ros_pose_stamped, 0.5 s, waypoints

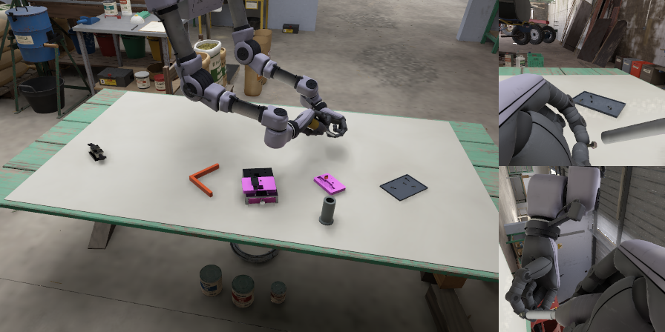R 540 -3 169, 70 54 -47, -20 78 60, 18, tips 15 29 125, 22 63 126, 5 61 125, -12 55 122, -30 57 109. L 590 85 90, 33 -65 -68, -94 -23 -24, 0, tips 16 -41 108, 21 -52 110, 5 -45 64, -12 -42 57, -28 -39 52. Base. Camera 801 -1189 827, -34 74 -58, 90 43 1
right_pose: {position: {x: 0.5402, y: -0.0025, z: 0.1690}, orientation: {x: 0.039, y: 0.856, z: 0.332, w: 0.395}}
right_gripper: {position: 0.0183}
right_thumb: {thumb_x: 0.0154, thumb_y: 0.0288, thumb_z: 0.1247}
right_index: {index_x: 0.0219, index_y: 0.0632, index_z: 0.1261}
right_middle: {middle_x: 0.0050, middle_y: 0.0610, middle_z: 0.1250}
right_ring: {ring_x: -0.0115, ring_y: 0.0554, ring_z: 0.1218}
right_little: {little_x: -0.0301, little_y: 0.0567, little_z: 0.1093}
left_pose: {position: {x: 0.5902, y: 0.0846, z: 0.0897}, orientation: {x: 0.690, y: -0.604, z: 0.369, w: 0.147}}
left_gripper: {position: 0.0000}
left_thumb: {thumb_x: 0.0155, thumb_y: -0.0409, thumb_z: 0.1080}
left_index: {index_x: 0.0213, index_y: -0.0518, index_z: 0.1095}
left_middle: {middle_x: 0.0050, middle_y: -0.0448, middle_z: 0.0641}
left_ring: {ring_x: -0.0117, ring_y: -0.0420, ring_z: 0.0575}
left_little: {little_x: -0.0276, little_y: -0.0394, little_z: 0.0523}
base: {forward: 0.0000, left: 0.0000, turn_left: 0.000}

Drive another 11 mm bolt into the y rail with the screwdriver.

right_pose: {position: {x: 0.5404, y: -0.0026, z: 0.1697}, orientation: {x: 0.039, y: 0.856, z: 0.331, w: 0.395}}
right_gripper: {position: 0.0037}
right_thumb: {thumb_x: 0.0204, thumb_y: 0.0688, thumb_z: 0.1066}
right_index: {index_x: 0.0199, index_y: 0.0371, index_z: 0.1151}
right_middle: {middle_x: 0.0040, middle_y: 0.0510, middle_z: 0.1200}
right_ring: {ring_x: -0.0116, ring_y: 0.0554, ring_z: 0.1218}
right_little: {little_x: -0.0303, little_y: 0.0568, little_z: 0.1093}
left_pose: {position: {x: 0.5911, y: 0.0812, z: 0.0943}, orientation: {x: 0.697, y: -0.591, z: 0.376, w: 0.155}}
left_thumb: {thumb_x: 0.0165, thumb_y: -0.0450, thumb_z: 0.1059}
left_index: {index_x: 0.0213, index_y: -0.0498, index_z: 0.1074}
left_middle: {middle_x: 0.0050, middle_y: -0.0448, middle_z: 0.0640}
left_ring: {ring_x: -0.0115, ring_y: -0.0416, ring_z: 0.0577}
left_little: {little_x: -0.0272, little_y: -0.0390, little_z: 0.0525}
base: {forward: 0.0003, left: -0.0001, turn_left: 0.000}
